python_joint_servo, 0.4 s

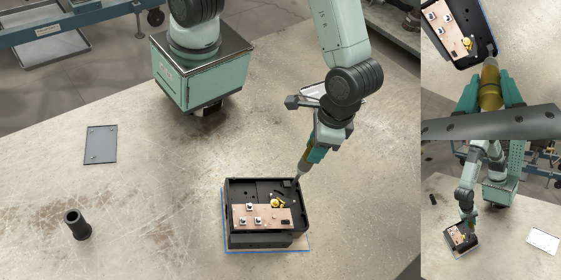R joints -5 32 -4 103 6 45 -48, 481 -8 244, 0 4 -100, -71 71 2, 33. Camera 662 -489 829, -46 40 -80, 57 82 8
arm.servo_j([-0.083, 0.563, -0.074, 1.797, 0.108, 0.789, -0.839])
arm.gripper.move(0.033)

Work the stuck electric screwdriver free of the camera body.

arm.servo_j([-0.059, 0.579, -0.060, 1.776, 0.129, 0.820, -0.863])
arm.gripper.move(0.000)
